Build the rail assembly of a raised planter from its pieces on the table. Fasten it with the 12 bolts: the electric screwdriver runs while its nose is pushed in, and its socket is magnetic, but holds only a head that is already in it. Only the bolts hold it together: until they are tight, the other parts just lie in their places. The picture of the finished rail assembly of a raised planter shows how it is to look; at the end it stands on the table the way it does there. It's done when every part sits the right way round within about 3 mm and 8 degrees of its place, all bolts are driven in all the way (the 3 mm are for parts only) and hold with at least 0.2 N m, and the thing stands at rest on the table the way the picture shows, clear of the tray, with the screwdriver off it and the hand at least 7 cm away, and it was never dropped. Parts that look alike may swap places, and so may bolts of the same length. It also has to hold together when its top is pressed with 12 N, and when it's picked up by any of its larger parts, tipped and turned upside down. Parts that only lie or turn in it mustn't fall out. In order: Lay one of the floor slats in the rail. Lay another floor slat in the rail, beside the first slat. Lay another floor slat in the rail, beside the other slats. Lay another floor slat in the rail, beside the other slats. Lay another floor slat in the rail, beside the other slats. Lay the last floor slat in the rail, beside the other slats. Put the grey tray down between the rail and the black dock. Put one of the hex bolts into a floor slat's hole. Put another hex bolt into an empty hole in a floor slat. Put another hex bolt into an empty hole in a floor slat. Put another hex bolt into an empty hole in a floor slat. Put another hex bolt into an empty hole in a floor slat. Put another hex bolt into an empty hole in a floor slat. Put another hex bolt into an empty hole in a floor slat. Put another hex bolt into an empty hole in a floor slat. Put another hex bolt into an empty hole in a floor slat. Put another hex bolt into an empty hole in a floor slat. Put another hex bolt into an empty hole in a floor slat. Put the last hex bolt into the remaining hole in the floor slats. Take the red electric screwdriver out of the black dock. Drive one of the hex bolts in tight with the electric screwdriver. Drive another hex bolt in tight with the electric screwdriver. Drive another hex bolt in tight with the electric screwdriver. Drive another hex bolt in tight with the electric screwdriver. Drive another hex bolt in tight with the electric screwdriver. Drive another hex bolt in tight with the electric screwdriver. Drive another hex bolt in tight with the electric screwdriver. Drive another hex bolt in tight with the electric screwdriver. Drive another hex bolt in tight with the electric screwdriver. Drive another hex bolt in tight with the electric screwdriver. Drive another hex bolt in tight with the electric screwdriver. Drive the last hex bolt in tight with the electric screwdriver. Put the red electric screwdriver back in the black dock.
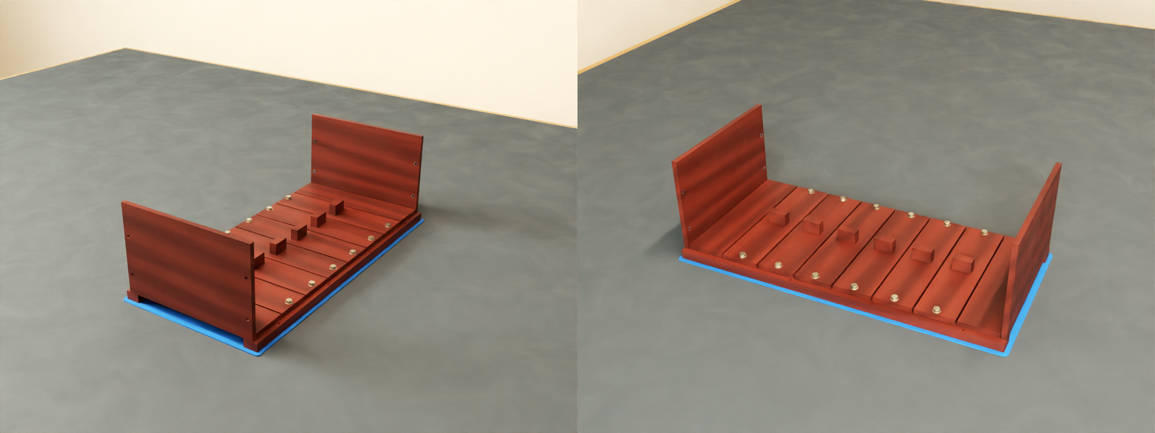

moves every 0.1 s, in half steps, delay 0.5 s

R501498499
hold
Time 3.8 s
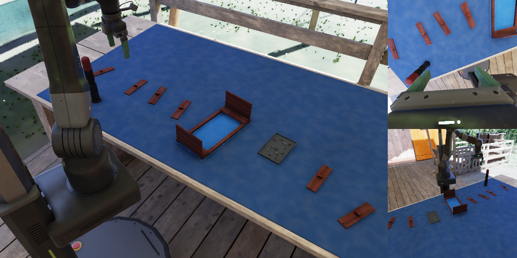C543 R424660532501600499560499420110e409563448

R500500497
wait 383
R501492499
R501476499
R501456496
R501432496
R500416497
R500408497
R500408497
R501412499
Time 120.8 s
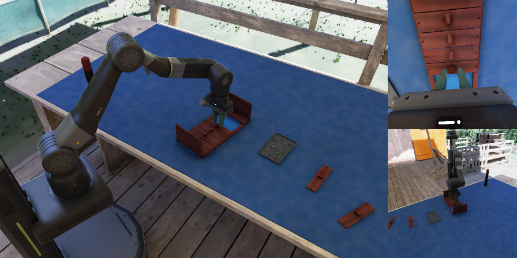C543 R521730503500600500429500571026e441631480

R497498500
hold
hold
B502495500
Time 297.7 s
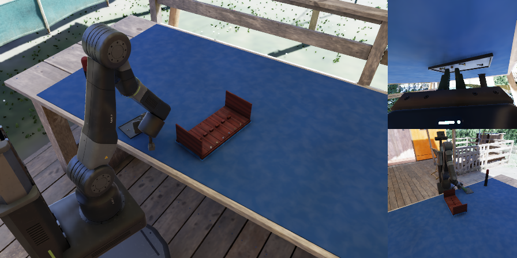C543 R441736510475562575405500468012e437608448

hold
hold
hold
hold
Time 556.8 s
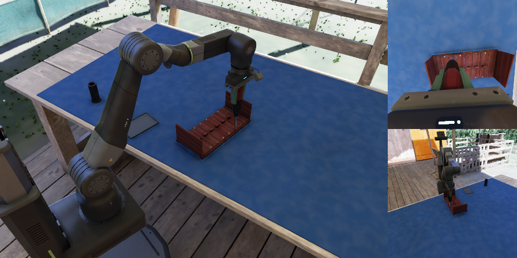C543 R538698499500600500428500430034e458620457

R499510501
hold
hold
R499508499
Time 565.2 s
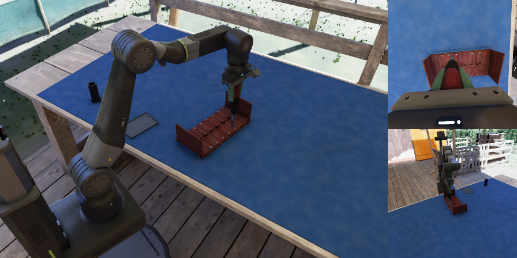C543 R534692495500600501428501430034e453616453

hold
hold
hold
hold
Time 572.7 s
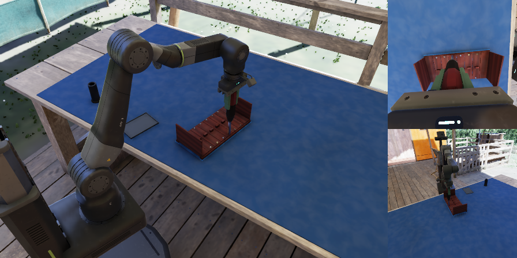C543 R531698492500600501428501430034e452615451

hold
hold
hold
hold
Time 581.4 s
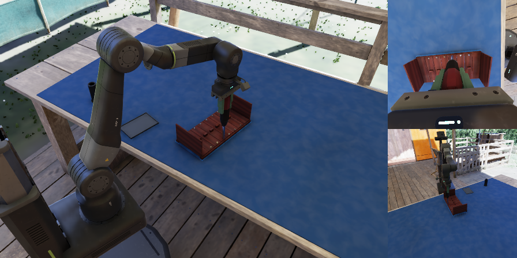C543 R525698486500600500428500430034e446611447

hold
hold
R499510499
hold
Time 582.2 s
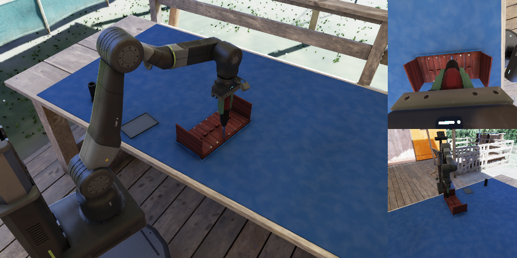C543 R525698486500600500428500430034e446611447

hold
hold
hold
hold
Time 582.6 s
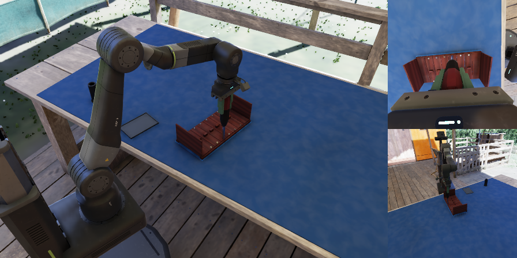C543 R525698486500600500428500430034e446611447

hold
hold
hold
hold
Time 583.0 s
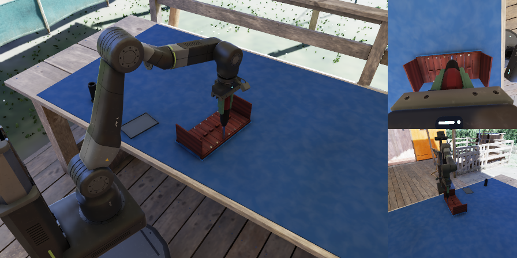C543 R525698486499600500428500430034e446611447

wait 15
R497490500
R497460500
R490456493
R480470481
R473492474
R471498472
R475502477
R484506485
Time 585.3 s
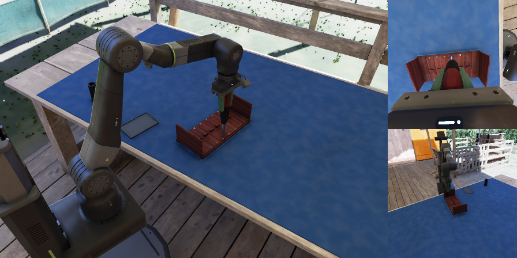C543 R525694486500600500428500430034e445611446

R491506492
hold
hold
hold
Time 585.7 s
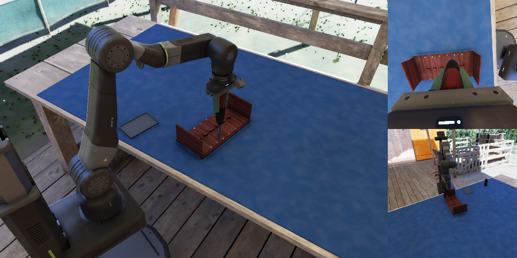C543 R519693480500600500428500430034e440608442

hold
hold
hold
hold
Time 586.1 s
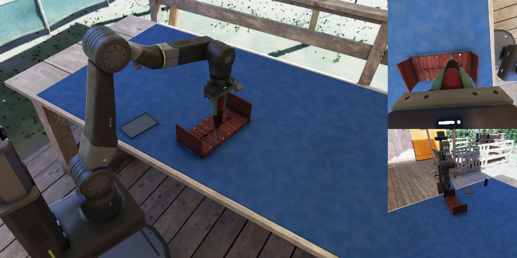C543 R518694479500600500428500430034e439607441

hold
hold
hold
hold
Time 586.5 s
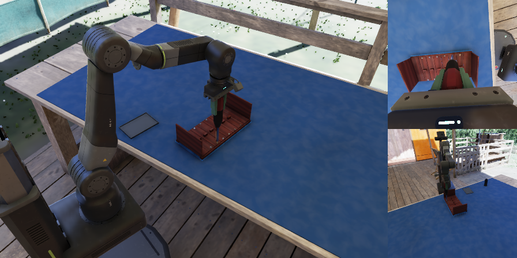C543 R518694479500600500428500430034e439607441

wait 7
R499498499
R500504500
R500506500
R500504500
R497502500
R497504500
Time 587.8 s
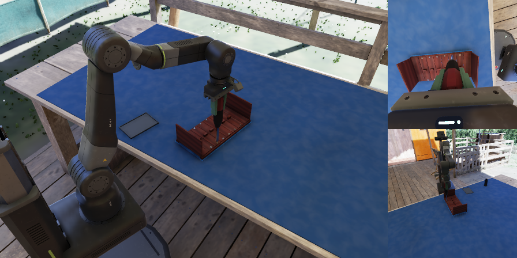C543 R518694479500600500428500430034e439607441

R499506499
R499506499
R499506499
R497508500
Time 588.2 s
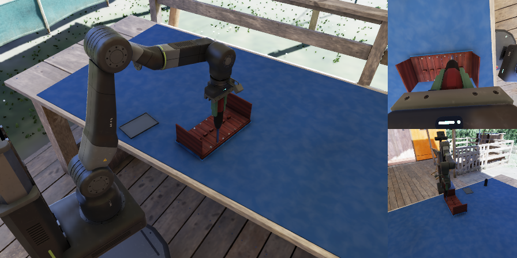C543 R518696479500600500428500430034e439607441

hold
R499506499
hold
R500506500
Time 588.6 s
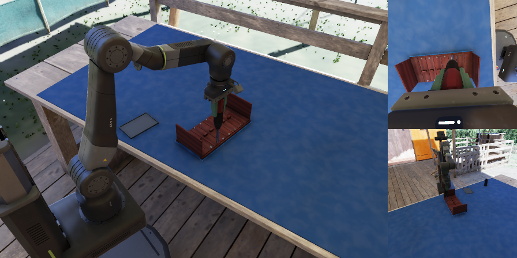C543 R518696479500600500428500430034e439607441

R500508500
hold
hold
R499508499
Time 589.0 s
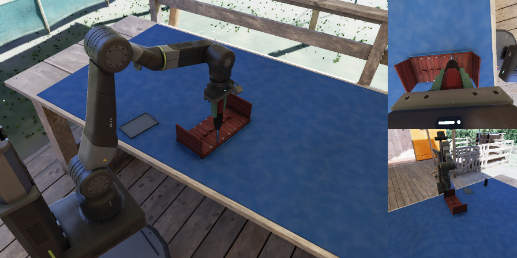C543 R518697479500600500428500430034e440607442

hold
hold
hold
R499510501
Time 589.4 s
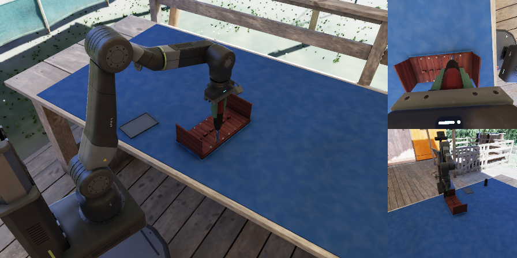C543 R518697479500600500428499430034e440607442

hold
hold
R499508499
R499510499
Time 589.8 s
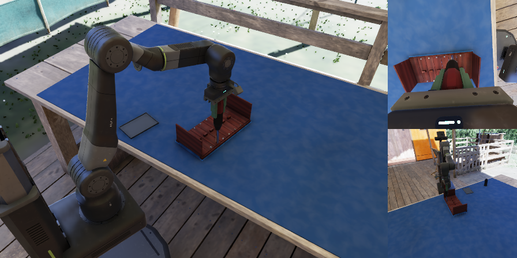C543 R518698479500600500428500430034e440607442

hold
hold
hold
hold
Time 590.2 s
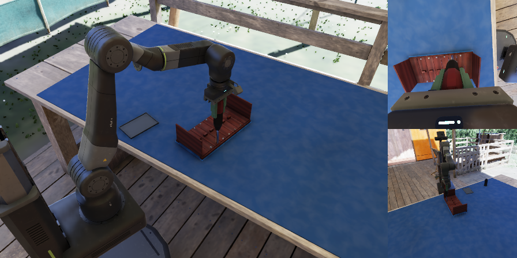C543 R518698479500600500428500430034e440608442

hold
R500510500
hold
hold
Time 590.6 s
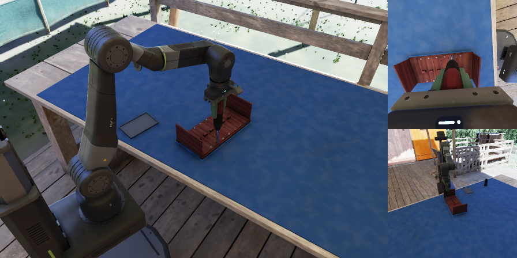C543 R518698479500600500428500430034e440607442

hold
R499510499
hold
hold
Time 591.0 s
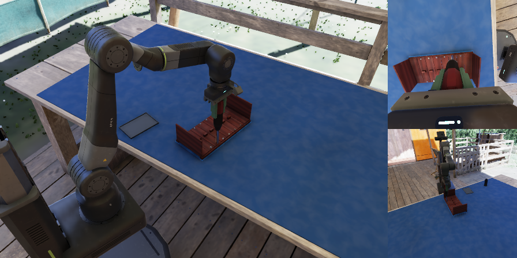C543 R518698479500600500428500430034e440608442

hold
hold
hold
hold
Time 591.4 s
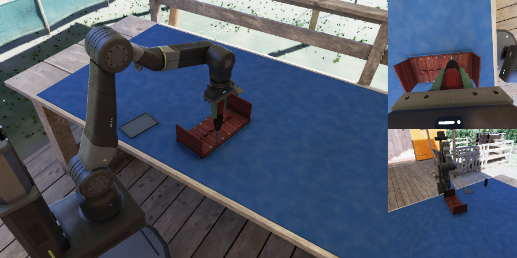C543 R518698479500600500428500430034e440608442

hold
R499510501
hold
hold
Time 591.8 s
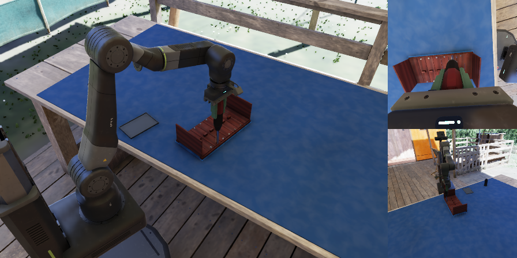C543 R518698479500600500428500430034e440608442

R499510499
hold
hold
hold
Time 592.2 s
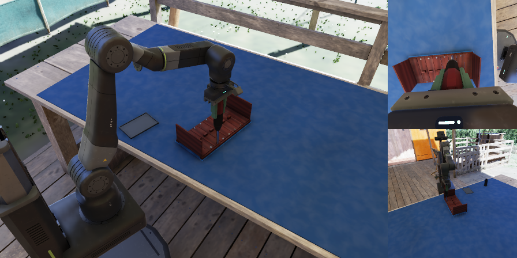C543 R518698479500600500428500430034e440608442

hold
hold
hold
hold
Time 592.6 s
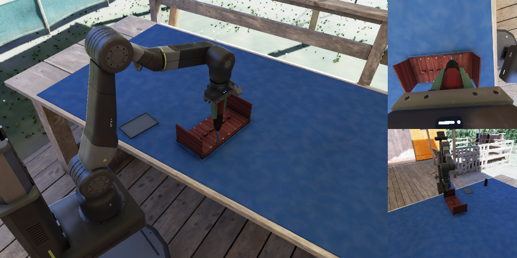C543 R518698479500600500429500430034e440608442

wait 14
R500506500
R499484499
R496456499
R488456492
R480476481
R474494472
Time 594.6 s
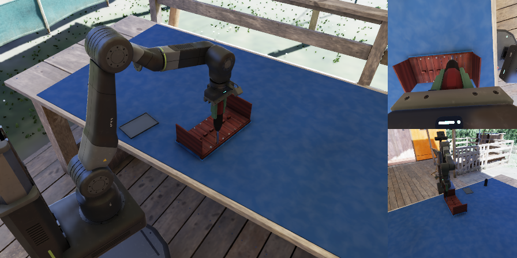C543 R518698479500600500428500430034e440608442

R470498471501502499500
R477502478
R486506486
R494506494
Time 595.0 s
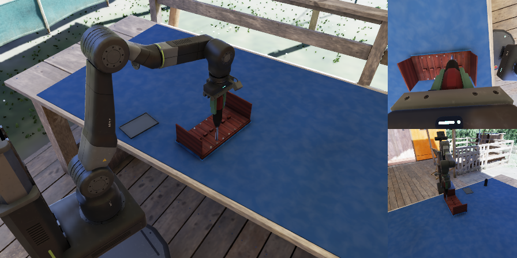C543 R517692478500600500428500430034e438607440

R497500497
hold
hold
hold
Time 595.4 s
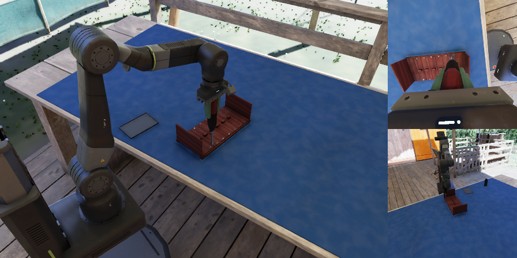C543 R512693473500600501428501431034e432604436

hold
hold
hold
hold
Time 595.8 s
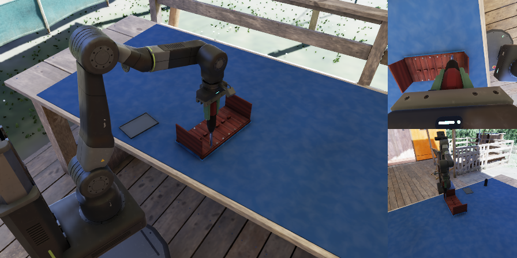C543 R511694473500600500428500431034e432604436

hold
hold
hold
hold
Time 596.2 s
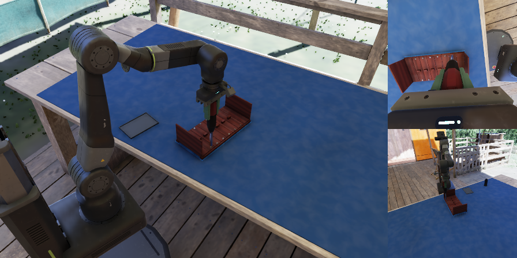C543 R511694473500600500428500431034e432604436

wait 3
R499498499
R499502499
R497508497
R497510497
R499506499
R497504500
R497508500
hold
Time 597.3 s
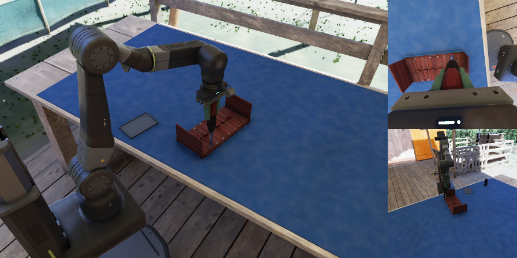C543 R511694473500600500428500431034e432604436

R499506499
hold
R499504499
R500506500
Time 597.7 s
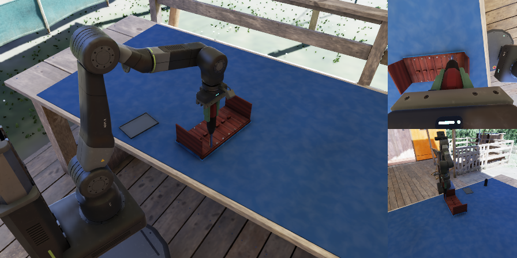C543 R511696472500600500428500431034e433604436

R500508500
R500508500
R499508499
hold
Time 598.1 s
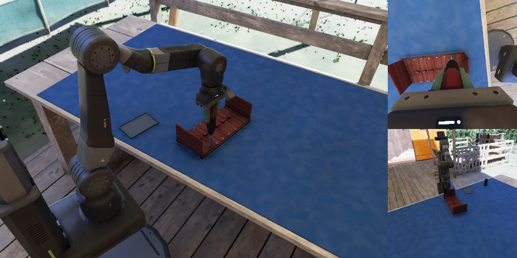C543 R511697472500600500428501431034e433605436

R499508499
hold
R500510500
hold
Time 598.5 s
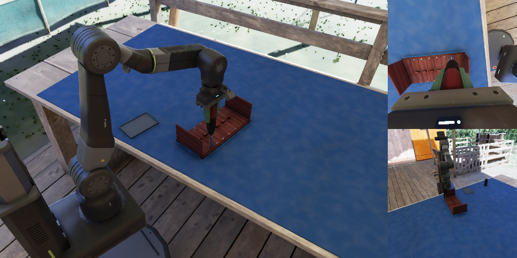C543 R511697472500600500428500431034e433605436

hold
hold
hold
hold
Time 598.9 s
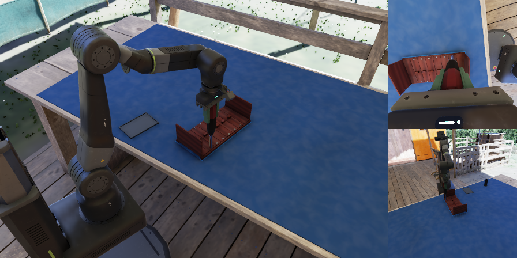C543 R511697472500600501428501431034e433605436

R497510500
hold
R500510500
R500510500
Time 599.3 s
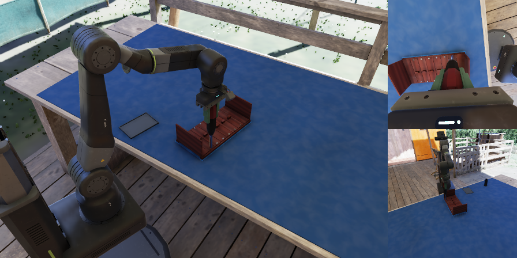C543 R511698472500600500428500431034e433605436

hold
hold
hold
hold
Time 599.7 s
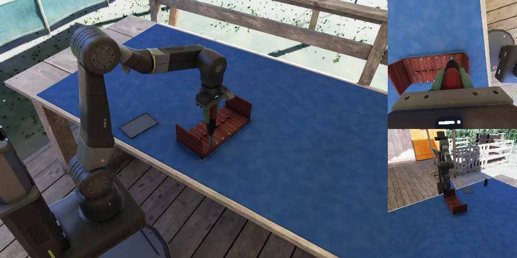C543 R511698472501600500428501431034e433605436

hold
hold
R500510500
hold
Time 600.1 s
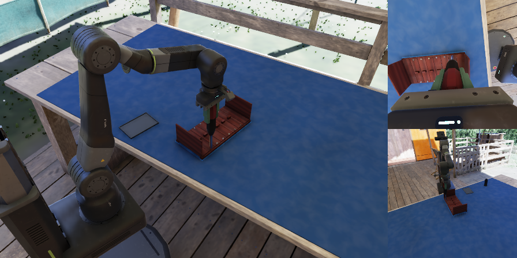C543 R511698472500600500428501431034e433605436

hold
hold
hold
R499510499
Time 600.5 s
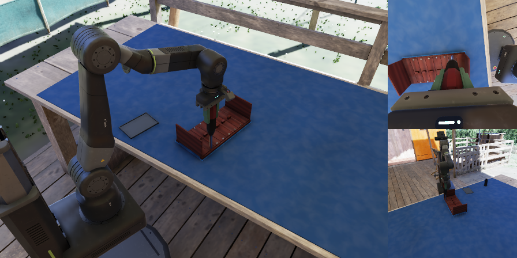C543 R511698472500600500428500431034e433605436

hold
hold
hold
hold
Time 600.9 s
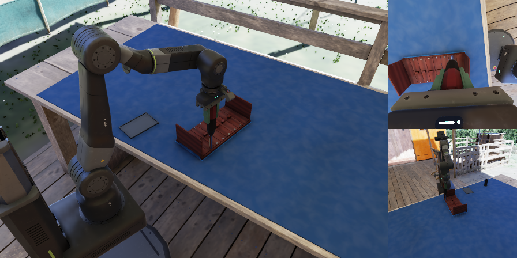C543 R511698472500600500428500431034e433605436

hold
R499510501
hold
hold
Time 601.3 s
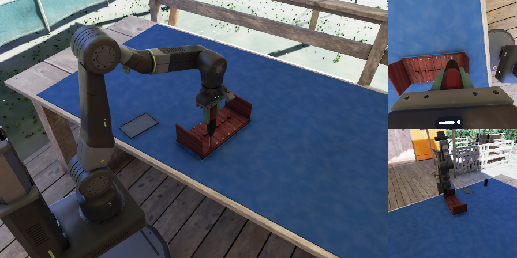C543 R511698472500600501428501431034e433605436

hold
hold
R499510499500500500500
hold
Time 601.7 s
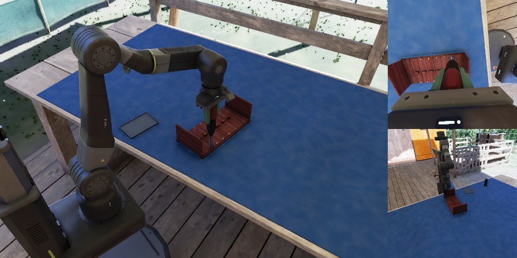C543 R511698472500600500428500431034e433605437

hold
hold
hold
hold
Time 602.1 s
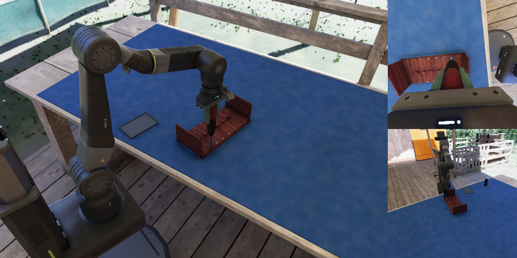C543 R511698472500600500428500430034e433605437

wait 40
R500504500
R500478500
R499450499500498500500
R497440500500492500500
R496440502500486500500
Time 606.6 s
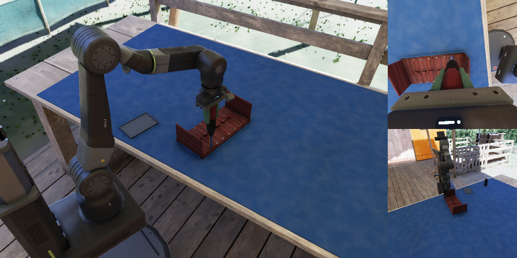C543 R511698472501600500428501431034e433605436

R486436509500478500500
R472428515500470497500
R457434525500464497500
R443448534500462500500
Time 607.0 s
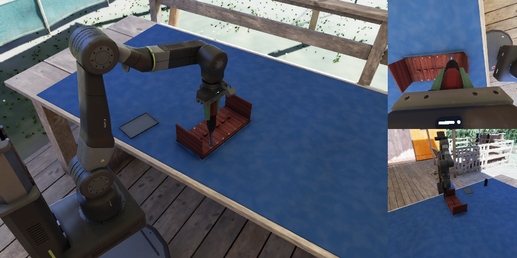C543 R511692472500600500429500430034e432604435

R430464544500464500500
R422476550500464500500
R419484553499462501500
R419486553500462500500
